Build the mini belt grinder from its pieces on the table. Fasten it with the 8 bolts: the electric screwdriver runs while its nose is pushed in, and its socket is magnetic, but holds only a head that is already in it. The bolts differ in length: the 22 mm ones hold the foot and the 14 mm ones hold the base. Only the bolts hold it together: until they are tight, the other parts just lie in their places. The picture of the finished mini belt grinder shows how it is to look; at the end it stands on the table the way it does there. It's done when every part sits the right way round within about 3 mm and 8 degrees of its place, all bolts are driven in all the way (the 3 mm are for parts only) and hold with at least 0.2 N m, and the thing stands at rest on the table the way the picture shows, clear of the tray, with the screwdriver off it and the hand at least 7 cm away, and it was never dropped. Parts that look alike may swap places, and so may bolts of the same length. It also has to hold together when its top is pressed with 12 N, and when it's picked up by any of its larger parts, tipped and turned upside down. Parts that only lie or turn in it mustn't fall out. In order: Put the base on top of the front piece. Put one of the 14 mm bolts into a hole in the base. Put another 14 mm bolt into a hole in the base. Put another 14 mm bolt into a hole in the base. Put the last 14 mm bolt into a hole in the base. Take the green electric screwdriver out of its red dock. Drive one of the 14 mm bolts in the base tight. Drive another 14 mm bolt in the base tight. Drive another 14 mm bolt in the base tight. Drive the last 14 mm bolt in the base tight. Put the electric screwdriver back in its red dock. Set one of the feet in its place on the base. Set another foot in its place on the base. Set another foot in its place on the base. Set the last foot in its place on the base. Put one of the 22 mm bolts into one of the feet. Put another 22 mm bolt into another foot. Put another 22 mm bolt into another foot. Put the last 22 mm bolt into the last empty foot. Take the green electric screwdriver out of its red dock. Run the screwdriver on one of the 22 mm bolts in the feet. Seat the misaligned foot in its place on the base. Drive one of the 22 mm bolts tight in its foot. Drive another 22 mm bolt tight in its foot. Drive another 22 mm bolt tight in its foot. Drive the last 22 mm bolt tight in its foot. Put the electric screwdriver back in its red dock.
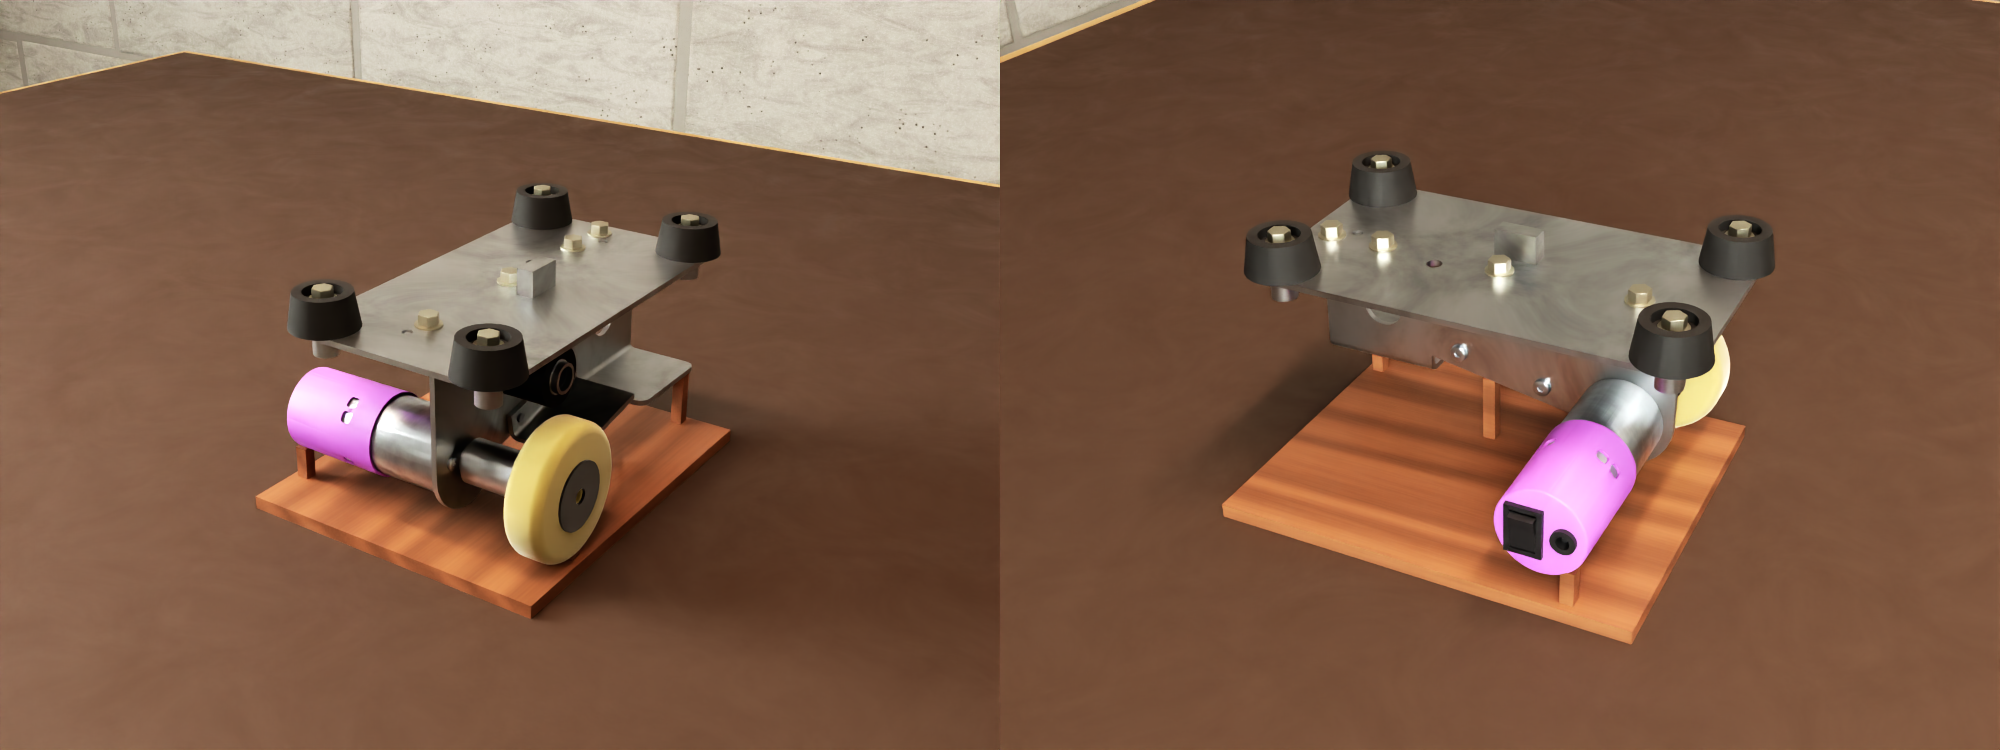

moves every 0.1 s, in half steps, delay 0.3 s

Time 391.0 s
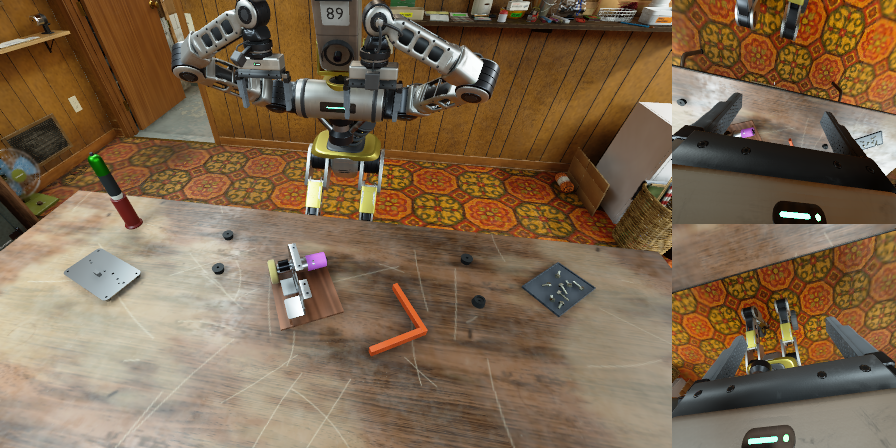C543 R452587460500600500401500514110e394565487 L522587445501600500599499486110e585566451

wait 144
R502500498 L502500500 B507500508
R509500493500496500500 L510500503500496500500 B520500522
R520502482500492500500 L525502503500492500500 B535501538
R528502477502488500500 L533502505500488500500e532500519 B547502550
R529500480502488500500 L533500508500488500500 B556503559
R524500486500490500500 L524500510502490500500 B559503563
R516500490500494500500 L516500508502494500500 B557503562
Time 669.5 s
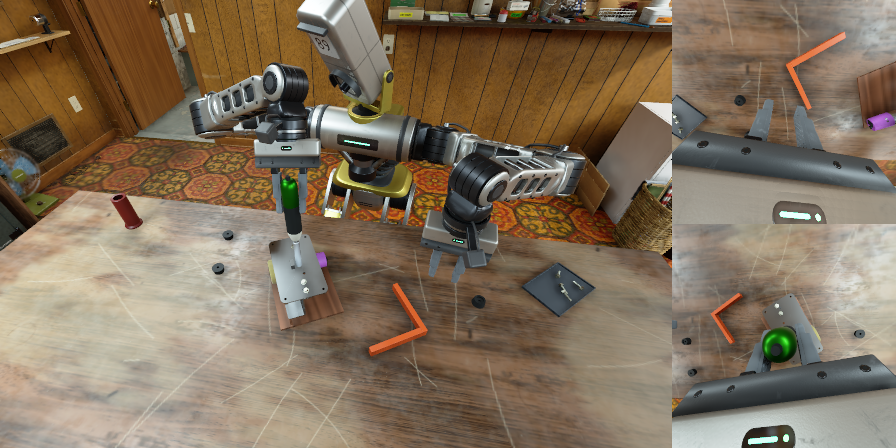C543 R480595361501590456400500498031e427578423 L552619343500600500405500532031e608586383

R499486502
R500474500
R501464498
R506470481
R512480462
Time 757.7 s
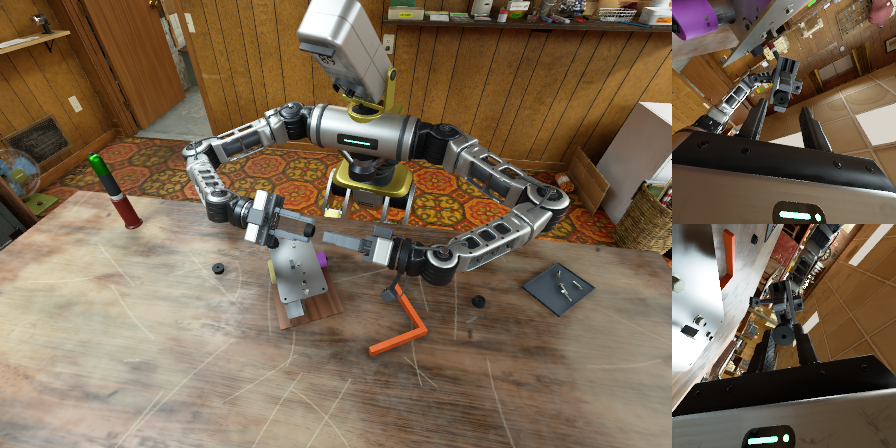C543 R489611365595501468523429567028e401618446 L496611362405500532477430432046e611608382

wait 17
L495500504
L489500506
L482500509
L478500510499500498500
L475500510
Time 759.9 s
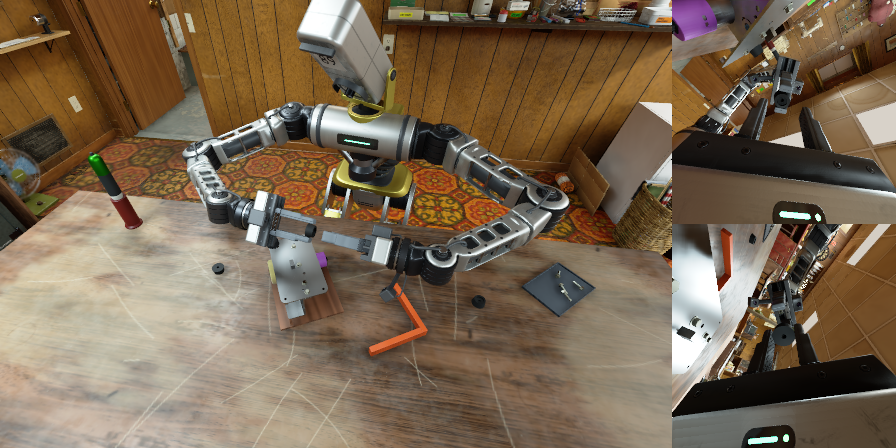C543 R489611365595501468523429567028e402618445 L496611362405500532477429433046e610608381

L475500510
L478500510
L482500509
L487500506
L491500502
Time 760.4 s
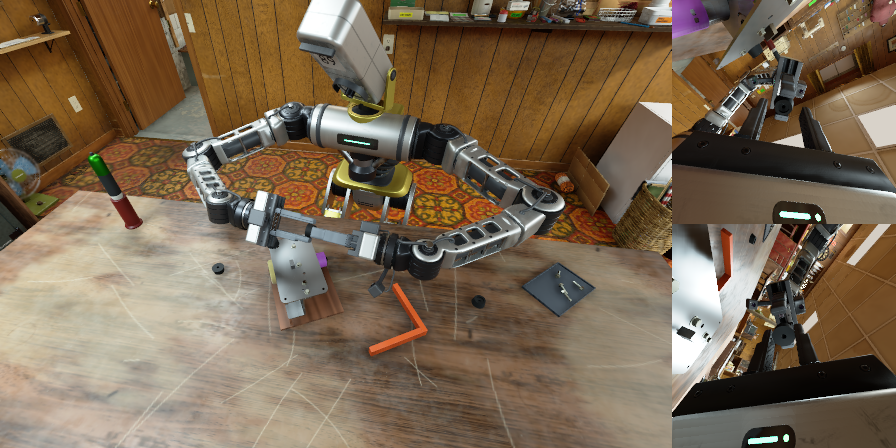C543 R489611365595501468523429567028e402618445 L491611364405501532477429433046e607608379

hold
hold
L500500500500500500460
L500500500500500500460
L500500500500500500472
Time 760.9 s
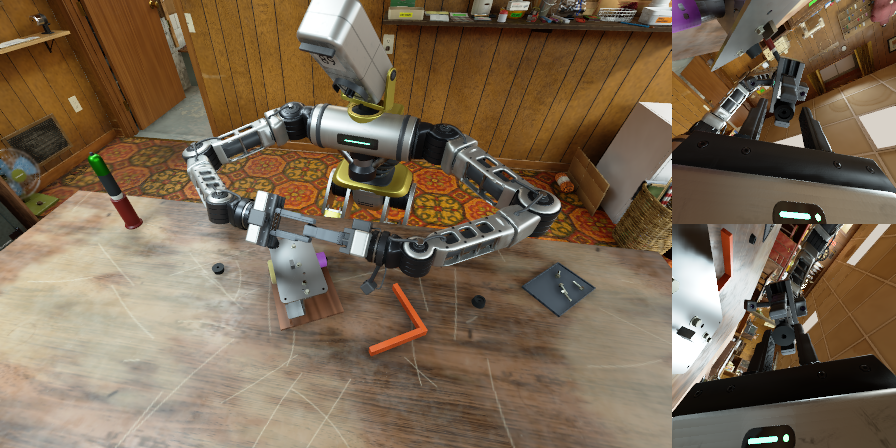C543 R489611365595501468523429567028e402618445 L487611366405501532477429433046e605608378

hold
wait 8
R500500500499500498516
hold
hold
hold
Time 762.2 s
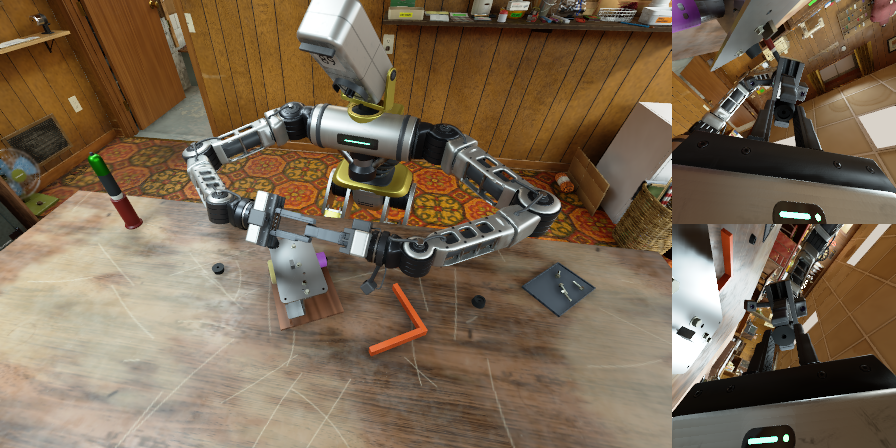C543 R489611365595501468523429567028e402618445 L487611366405501532477429433027e605608378

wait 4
R498500501
R494500502
R485502504
R471502508
R459500512
R451500516
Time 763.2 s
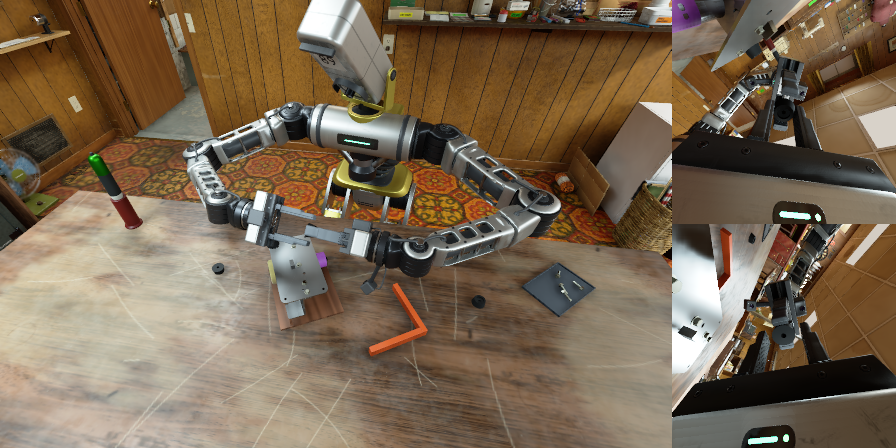C543 R488611365595500468522429567044e402619446 L487611366405501532477429433027e605608378

R450500517
R462500513
R478500507
hold
hold
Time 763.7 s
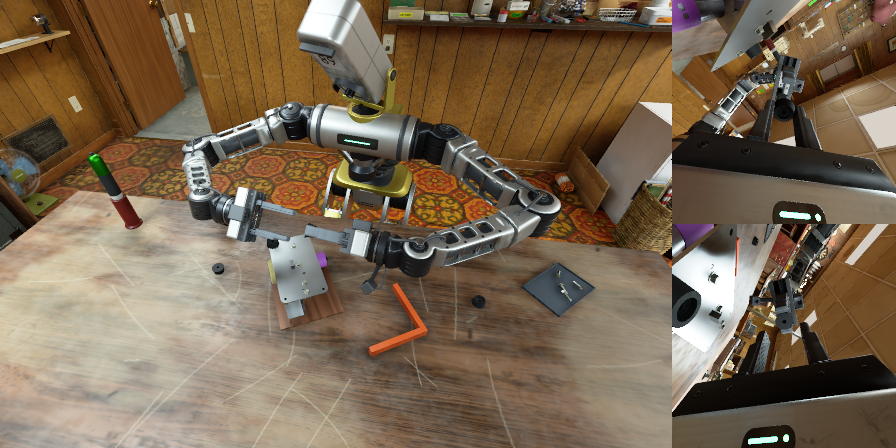C543 R478611369595500468523429567044e398619453 L487611366405501532477429433027e605608378

R500500500
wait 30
R498500501500500503500
R494502505502500509500 L502502499498506494500
R486504511505500516500 L502504499496516488500
R472508525511500530500 L503508498489528480500
R454510539515500544500 L506512495486538473500
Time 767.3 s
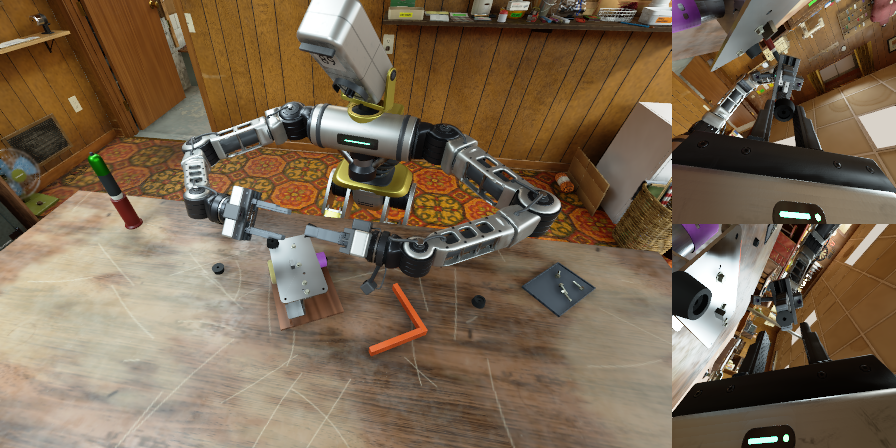C543 R475611370595500468523429567044e397618455 L487611366405501532477429433027e605608378

R442514549518500555500 L509514493478548466500e417444476
R434518552521500562500e492432535 L510516490472556461500
R426516554524500568500 L513516487464560462500
R419510559523500571500 L514518486461562464500
R419514559524500568500 L515522483458562470500
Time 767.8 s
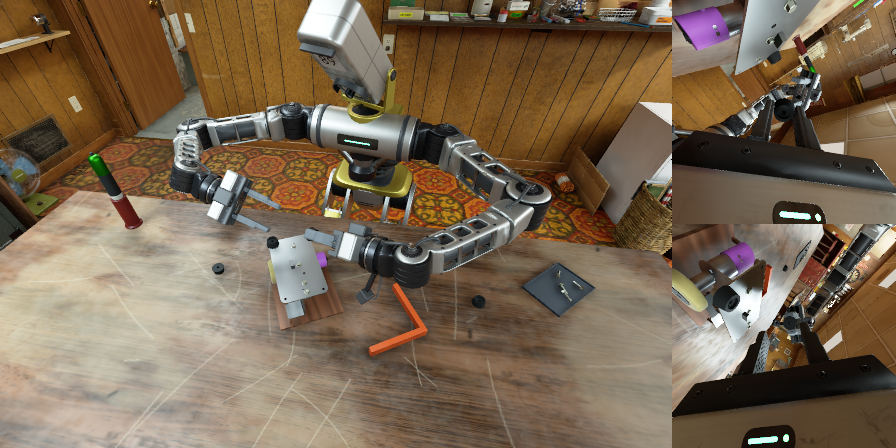C543 R465614378589534470545434560044e394607462 L488614365420523556446431452027e592599374

R425510557523500564500 L513518482456560477500
R437506550519498556500 L513514482462550484500
R448506541517498547500 L510510484468540489500
R455508536515498542500 L508512484471536492500e442476523
R452506539515498544500 L508512481463544496500
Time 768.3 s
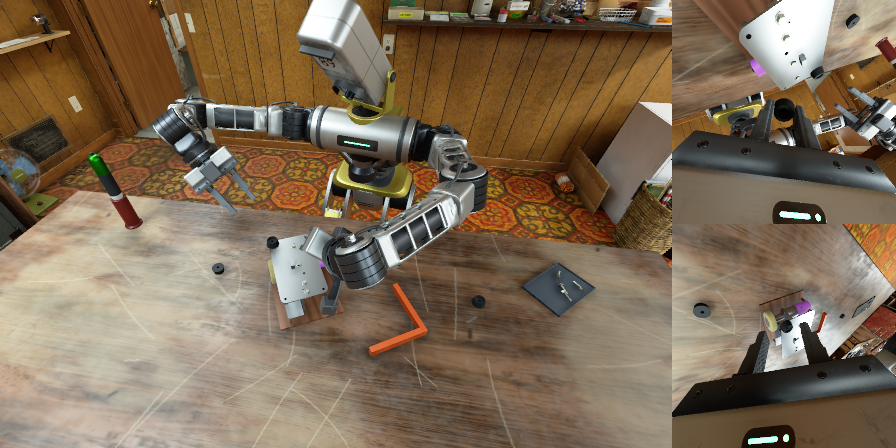C543 R445617393552584482579462547044e394594468 L492619360470565570417446515027e559588374

R445504544517498547500 L508514475455554498500e466462525
R453502535514500540500 L508518471450560502500
R471502521510500525500 L505518468449562507500
R486502508506500513500 L503518469452560513500
L500518472455558518500
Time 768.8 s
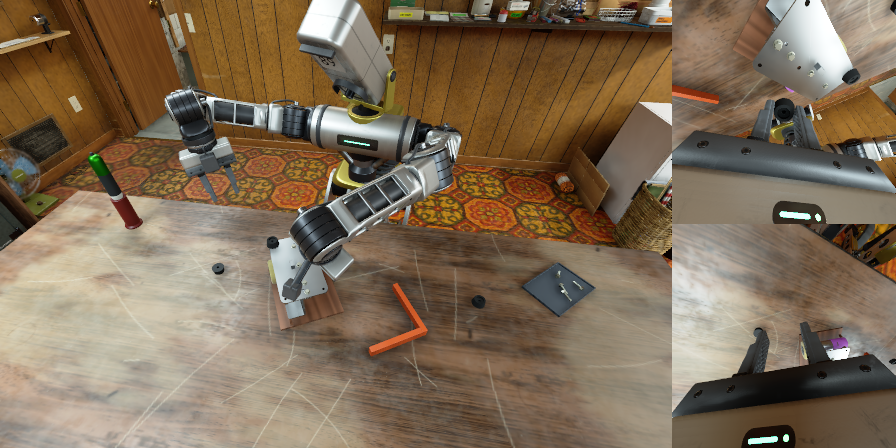C543 R430618404512599495589491544044e395588468 L495622355501587550431465563027e544582380

R498500501 L498516478464548519500
L498514484472536517500
L497514490483522511500
L496512495491512505500
L498506497497506502500
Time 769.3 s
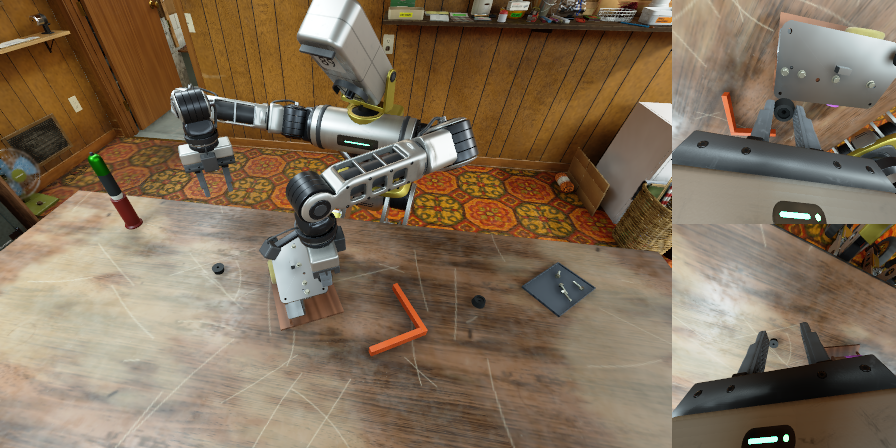C543 R426618407499600500590501544044e395587467 L496627348505600507477495597027e555570382

L500502500
hold
hold
hold
hold
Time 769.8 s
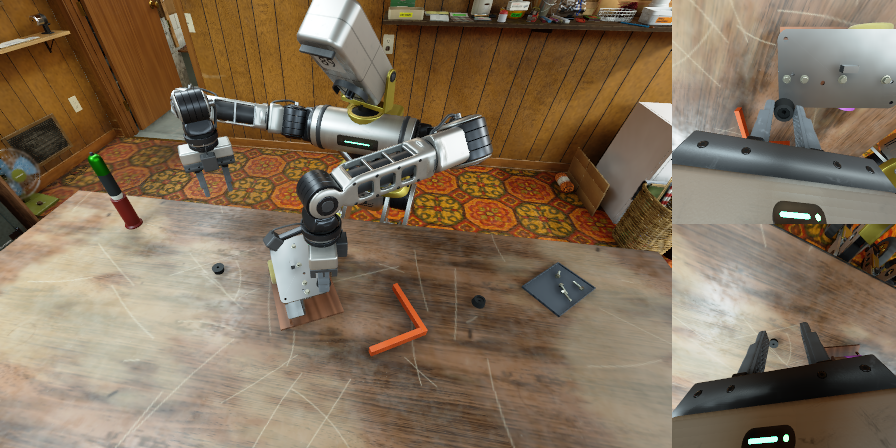C543 R426618407499600500590501544044e395587467 L495629346500600497489502599027e559569381

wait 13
L500504500
L500510500
L499518498
L499522498
L498518501
L500510500
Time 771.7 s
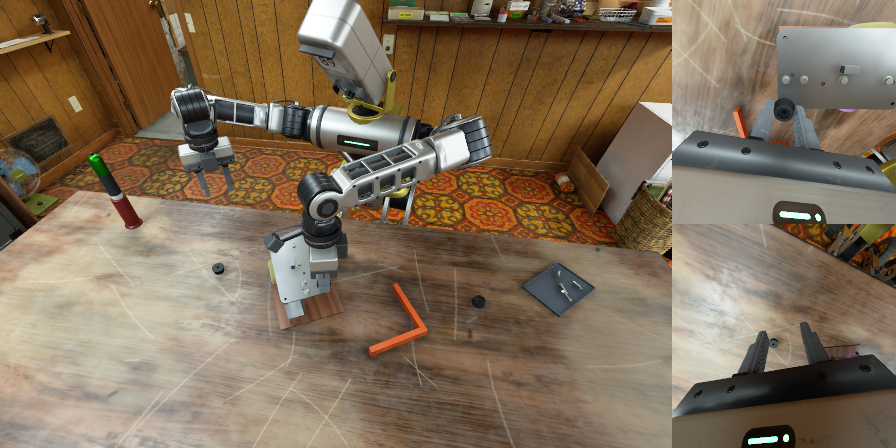C543 R426618407499600500590501544044e395587467 L495630346499600498489502599027e559570381

L500506500
L500504500
L500502500502500499500
hold
hold
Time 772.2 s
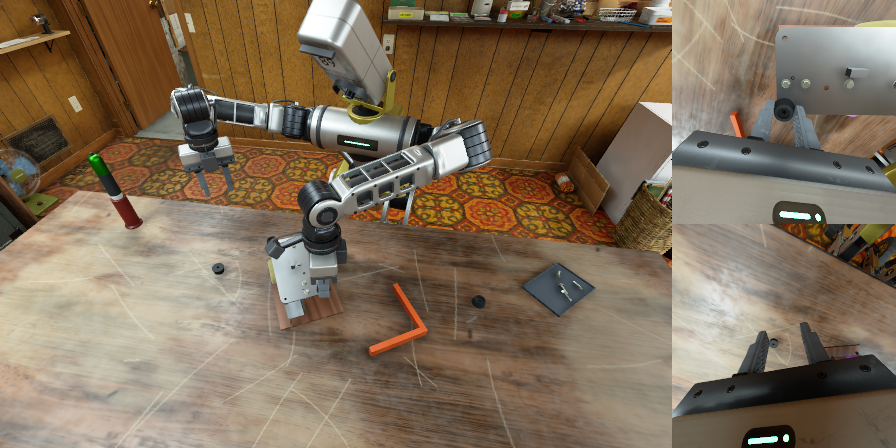C543 R426618407499600500590501544044e395587467 L495634346499600498489502599027e559571380

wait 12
L500502500500500500514
L500502500500500500512
hold
hold
hold
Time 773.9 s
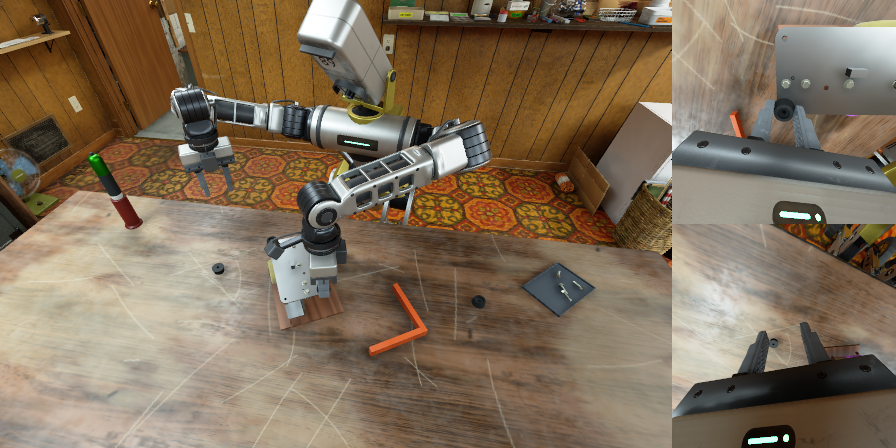C543 R426618407499600500590501544044e395587467 L495634346500600498489502599027e559571380

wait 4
L500496500
L500490500
L500480500
L498472501
L500472503
L501480502
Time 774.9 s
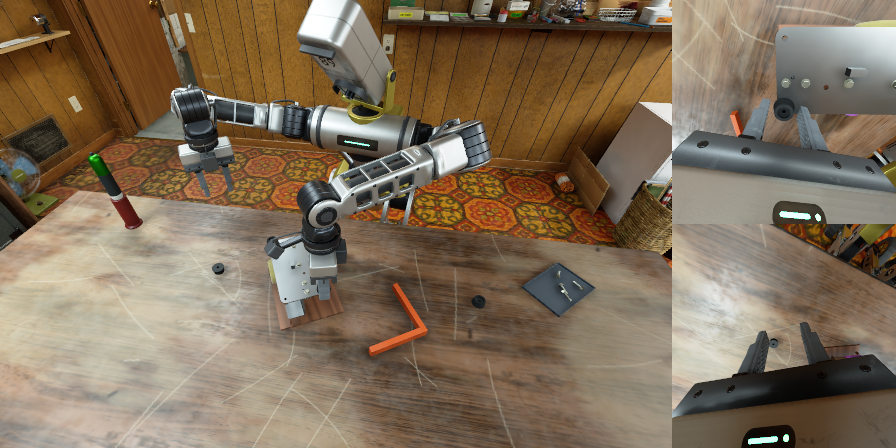C543 R426618407499600500590501544044e395587467 L495633346500600498489502599039e559571380

L500490500
L500496500
hold
hold
hold
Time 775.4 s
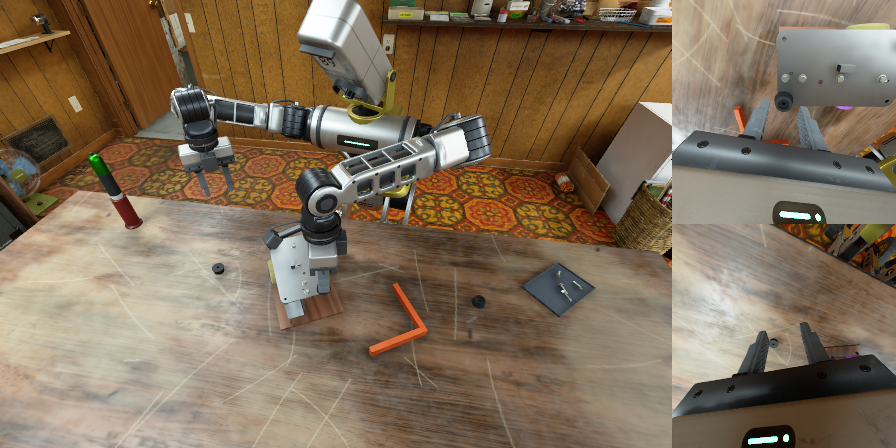C543 R426618407499600500590501544044e395587467 L495628346500600498489502599039e559569381

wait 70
R501502494 L504498499
R500506487500500500505 L512494496500498500500
R499512473 L528490490500494500500e521488504
R499518457500502500497 L547486483500490500500
R499524444500504500500e511492463 L564482477500488500500
R499532434500506500500 L574482474500486500500
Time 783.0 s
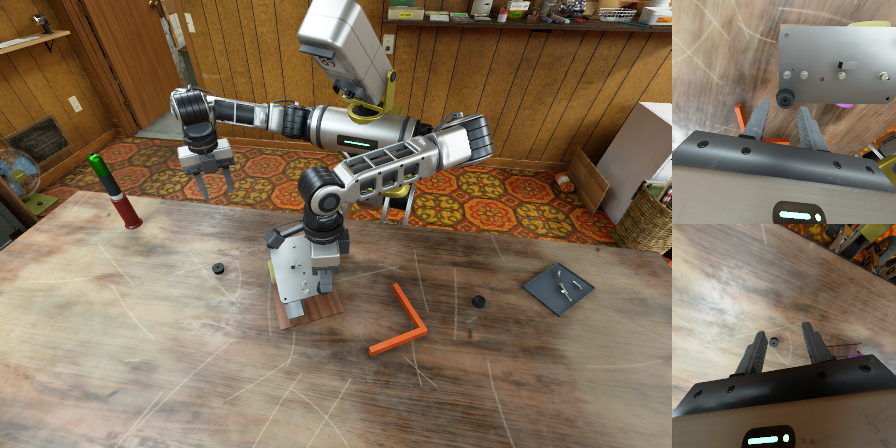C543 R426619405499600500590501544049e395587466 L497627346500600498488502599039e560569381

R498542430 L582482471502484499500
R498556430500504500500 L586484470503484500500
R497562436498506501500 L587486471501484502500
R496562444497506500500 L584488474500484500500
R496558457497504500500 L582492475502484499500e546498509
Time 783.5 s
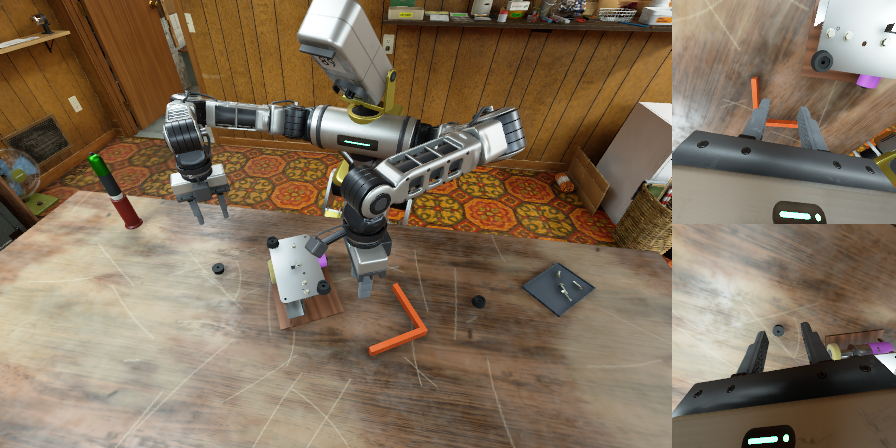C543 R425628389500600501591500541046e398587455 L515622339500600499475501597039e572566382

R495552468500504500500 L580492475502486499500
R498540481 L574492477502486499500e545516502
R498526491 L568494479500486500500
R500514497 L553498483500490500500
L534498488499494498500
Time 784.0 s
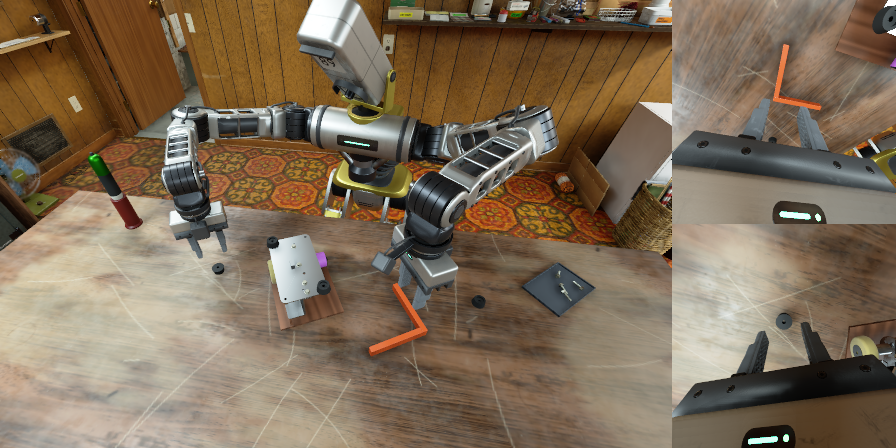C543 R424643377500600501593500537046e402592445 L538619332500600500462500593039e587566384

R500502500 L516498495
L506500498
hold
hold
hold
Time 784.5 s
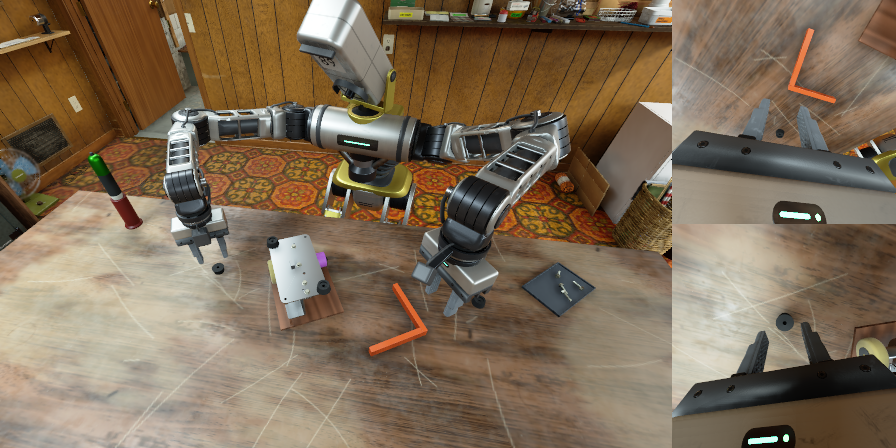C543 R424646376500600500593500537046e402594444 L548618329500600500456500590039e594569384

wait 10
R500502500
R500510500
R502520499
R502532499
R502538499
R501538502
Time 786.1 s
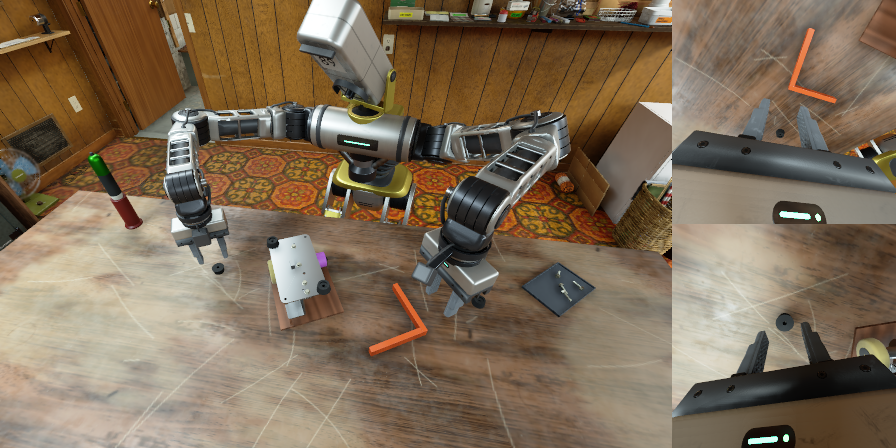C543 R424647376500600500593500537046e402594444 L548619329500600500456500590039e594569384

R501532502
R500522500
R500512500
R500504500
hold
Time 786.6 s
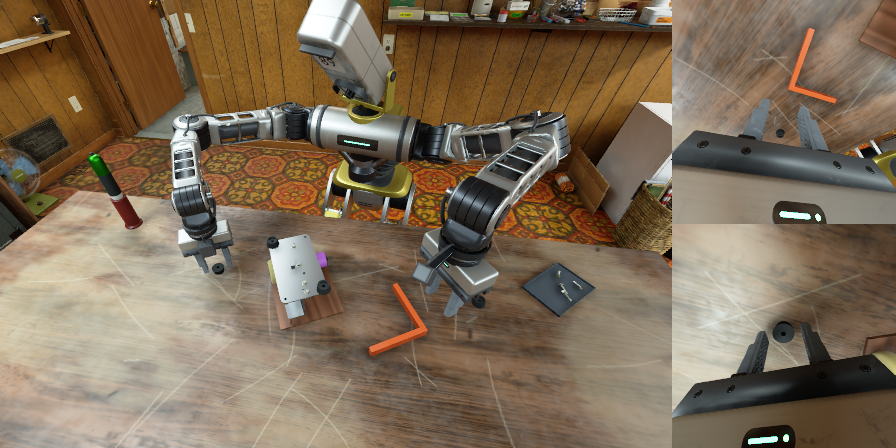C543 R425655376500600500593500537046e402598444 L548619329500600500456500590039e594569384

R500500500500500500460
R500500500500500500460
R500500500500500500460
R500500500500500500490
R500500500500500500490
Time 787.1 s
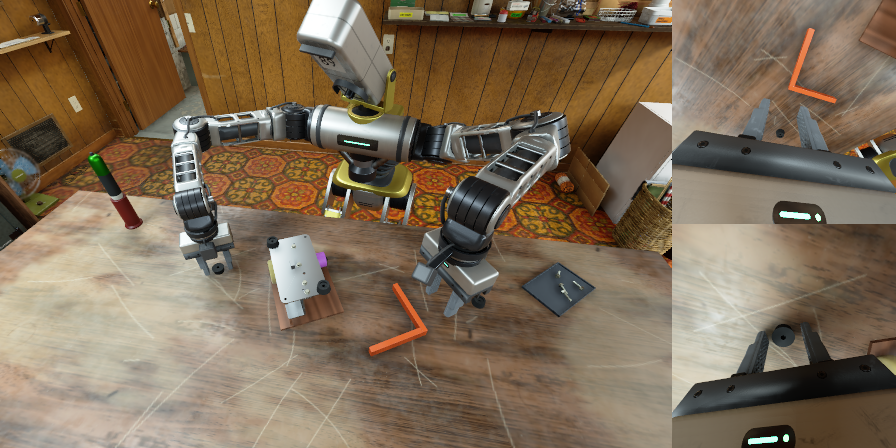C543 R425658376500600500593500537046e401598444 L548619329500600500456500590039e594569384

R500500500500500500490
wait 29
R500496500 L494500505507496502500
R500492500 L486500511513492507507
R503482498496500498500 L472500522521488514500
R507472497493496498500 L459500535533482522500
R518458493483490491500 L443498548545472531500
R534444488469482484500e482486538 L430496553555466540500
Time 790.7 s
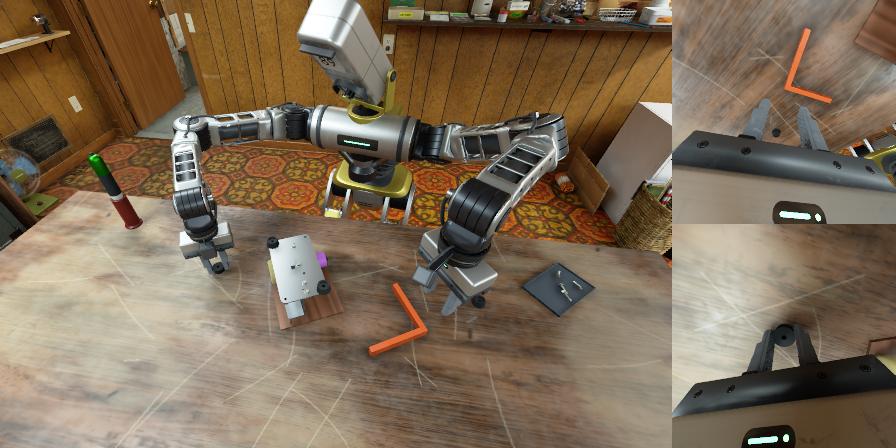C543 R425657376500600500593500537028e401598444 L546619330498600504453495588046e593570383

R556430483454472475500 L427490556556466545500
R578420479445464467500 L429488552551466548500
R591424479445462460500 L429490546546466551500
R596428479447462456500 L430488543542466553500
R604434483447462450500 L431486545541468557500
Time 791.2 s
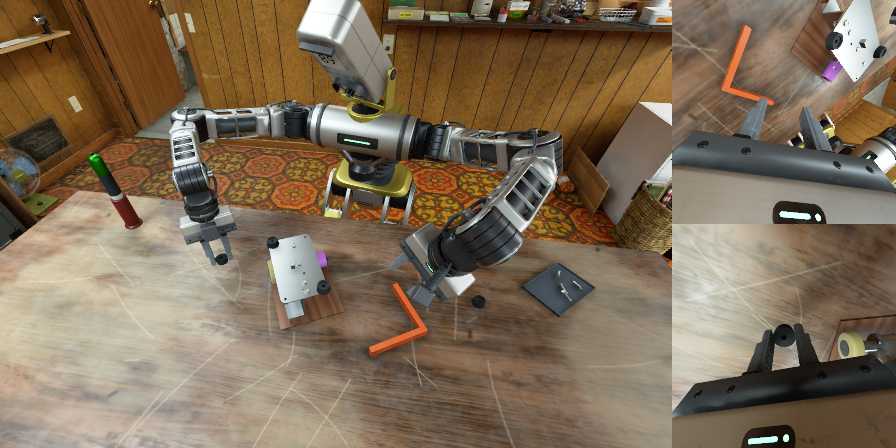C543 R433644373512597478587500549028e398596452 L531618342463585539443447562046e593577379

R613436484448460444500 L431484545537468560500
R617438486453458441500 L431484542532468559500e547558517
R617440486457458437500e514570466 L432482536526470556500
R605446488463462437500 L441488529520476541500
R594454489469468443500 L455492521511482527500
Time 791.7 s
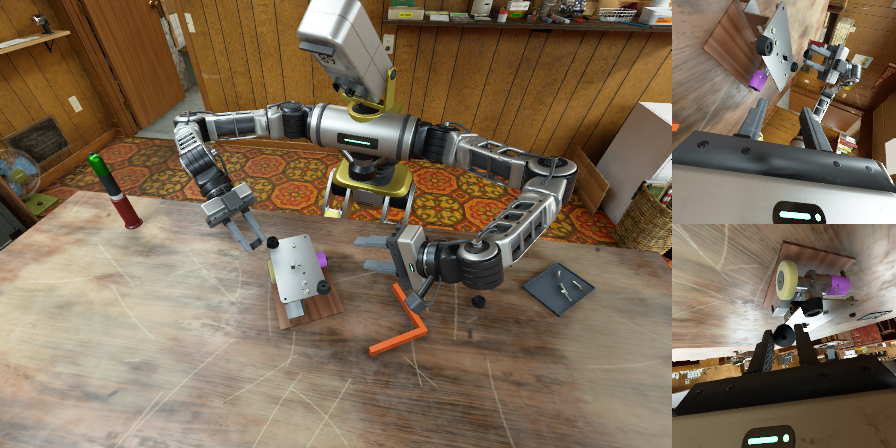C543 R459625368561562450564499577028e394604459 L512614355419536546469407519046e607592381

R569472494479476455500 L467500513504490515500
R546484494489484470500 L479500506502496506500
R523494497495490484500 L489500506
L497500502
hold
